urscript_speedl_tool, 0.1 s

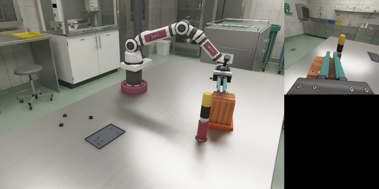R 340 355 792, -32 20 -92, -94 -1 33, 11. Camera 530, 0 43 90, 100 0 0

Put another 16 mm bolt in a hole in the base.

speedl(in_tool([0.029, 0.095, 0.062, -0.42, -0.37, 0.15]), a=5)
rq_move(220)
